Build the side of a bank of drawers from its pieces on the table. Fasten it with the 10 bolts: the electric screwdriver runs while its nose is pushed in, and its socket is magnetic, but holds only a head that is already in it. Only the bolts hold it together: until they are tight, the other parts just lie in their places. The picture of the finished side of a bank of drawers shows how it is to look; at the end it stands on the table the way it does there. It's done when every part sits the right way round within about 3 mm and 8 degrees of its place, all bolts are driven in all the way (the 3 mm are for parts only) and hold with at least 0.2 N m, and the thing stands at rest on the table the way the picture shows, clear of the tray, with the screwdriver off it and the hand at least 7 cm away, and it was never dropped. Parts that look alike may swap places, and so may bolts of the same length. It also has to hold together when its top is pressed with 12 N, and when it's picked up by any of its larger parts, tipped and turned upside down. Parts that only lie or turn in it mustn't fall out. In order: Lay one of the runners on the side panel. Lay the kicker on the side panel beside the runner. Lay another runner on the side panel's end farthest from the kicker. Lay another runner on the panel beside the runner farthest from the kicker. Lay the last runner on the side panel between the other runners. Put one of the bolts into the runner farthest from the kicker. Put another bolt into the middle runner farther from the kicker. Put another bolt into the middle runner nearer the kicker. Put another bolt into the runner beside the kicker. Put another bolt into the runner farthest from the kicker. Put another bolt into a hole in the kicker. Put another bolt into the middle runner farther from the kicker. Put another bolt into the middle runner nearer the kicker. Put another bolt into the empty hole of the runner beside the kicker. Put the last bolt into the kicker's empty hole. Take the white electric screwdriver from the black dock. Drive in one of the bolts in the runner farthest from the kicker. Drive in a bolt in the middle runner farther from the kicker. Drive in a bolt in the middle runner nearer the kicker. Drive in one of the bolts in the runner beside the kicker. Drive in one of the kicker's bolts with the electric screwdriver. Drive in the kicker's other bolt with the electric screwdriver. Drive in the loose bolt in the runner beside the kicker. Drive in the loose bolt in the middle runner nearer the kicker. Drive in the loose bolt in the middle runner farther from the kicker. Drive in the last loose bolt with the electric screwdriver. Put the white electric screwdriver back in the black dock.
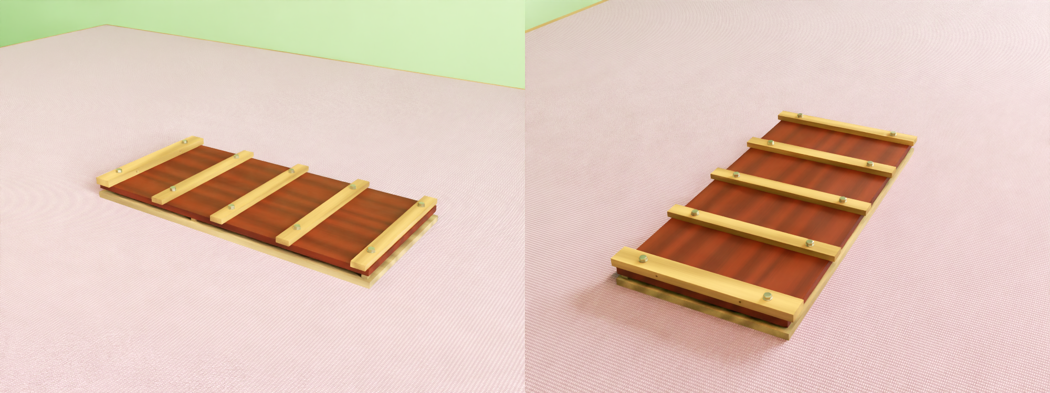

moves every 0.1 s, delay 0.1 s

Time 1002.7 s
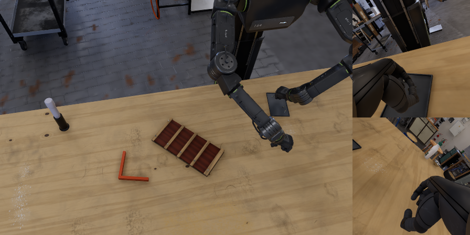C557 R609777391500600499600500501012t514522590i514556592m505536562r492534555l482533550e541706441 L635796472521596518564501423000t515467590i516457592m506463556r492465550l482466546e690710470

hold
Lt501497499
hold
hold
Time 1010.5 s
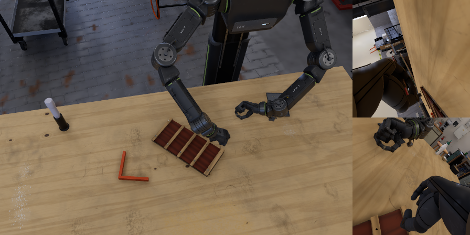C557 R542783400500600500600500506012t514522590i514556592m505536562r492534555l482533550e482705450 L567788438420543459544495410000t516467590i516457592m506463559r492466552l482467547e659737481

B501437502
B500436502
B500437501
B500439501
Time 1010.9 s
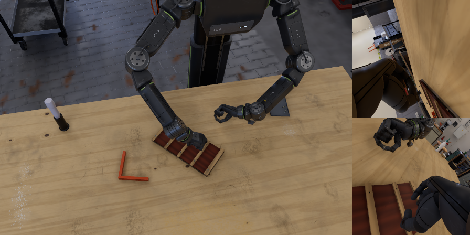C557 R517783395500600500600500507012t514522590i514556592m505536562r492534555l482533550e457705444 L541789432420543458544495410000t516467590i516457592m506463559r492466552l482467547e633737477

B500443501
B500448502
B500455501
B500463501
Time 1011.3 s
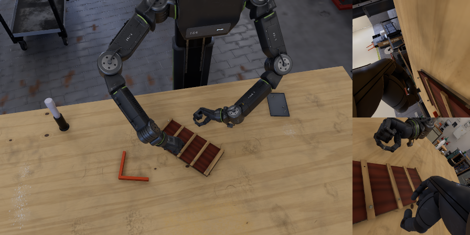C557 R493783390500600500600500507012t514522590i514556592m505536562r492534555l482533550e433705439 L517789428420543458544495411000t516467590i516457592m506463559r492466552l482467547e609737472

B500471501
B500480501
B500490500
hold
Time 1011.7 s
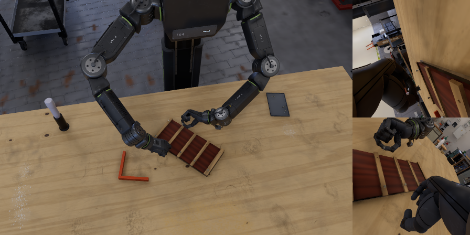C557 R480783388500600500600500507012t514522590i514556592m505536562r492534555l482533550e420705437 L505789425420543458545495411000t516467590i516457592m506463559r492466552l482467547e597737470

hold
hold
hold
hold
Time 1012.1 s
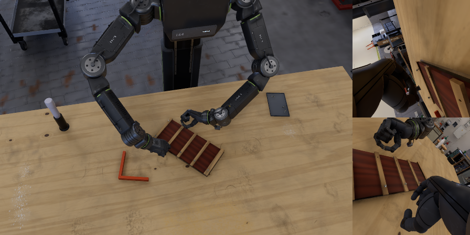C557 R480783388500600500600500507012t514522590i514556592m505536562r492534555l482533550e420705437 L505788425420543458545495411000t516467590i516457592m506463559r492466552l482467547e596737470

hold
hold
hold
hold
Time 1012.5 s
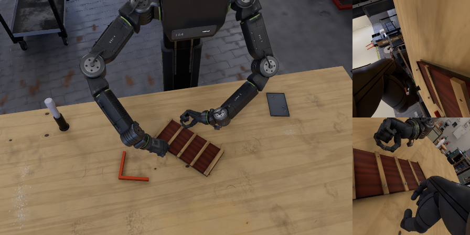C557 R480783388500600500600500507012t514522590i514556592m505536562r492534555l482533550e419705437 L504789425420543458545495411000t516467590i516457592m506463559r492466552l482467547e596737470

hold
hold
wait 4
Li500501500
hold
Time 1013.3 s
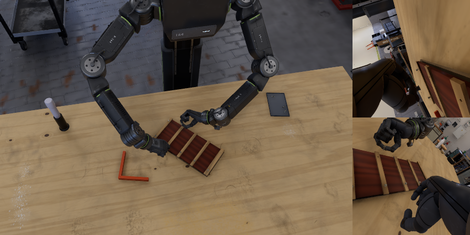C557 R480783388500600500600500507012t514522590i514556592m505536562r492534555l482533550e419705437 L504789425420543458545495411000t516467590i516457592m506463559r492466552l482467547e596737470

L500501502
L499503503499501500500
L498506503
L498509503
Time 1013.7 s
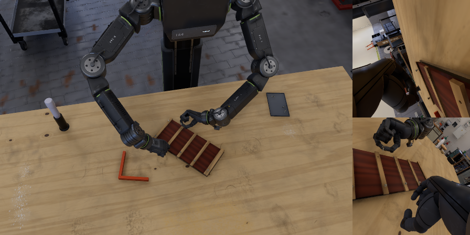C557 R480783388500600500600500507012t514522590i514556592m505536562r492534555l482533550e419705437 L504789426420543458544495410000t515467590i516457592m506463559r492466552l482467547e596737470

L499512503500501500500
L500512502
L501511502
L501508501
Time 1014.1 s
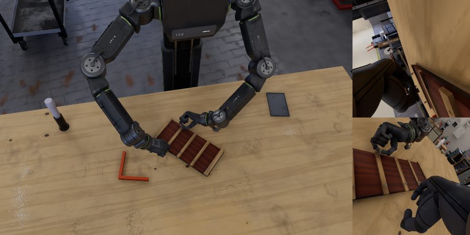C557 R480783388500600500600500507012t514522590i514556592m505536562r492534555l482533550e419705437 L503794426419543459543495410000t515467590i516457592m506463559r492466552l482467547e593739470

Lt499499499
L500502501
hold
Li500502499
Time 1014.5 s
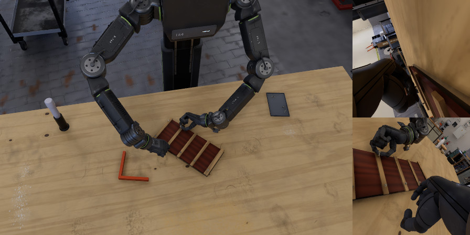C557 R480783388500600500600500507012t514522590i514556592m505536562r492534555l482533550e419705437 L503795426419543459543495410000t515467590i516457592m506463559r492466552l482467547e592740471

L501499501
Lt501499500
hold
hold
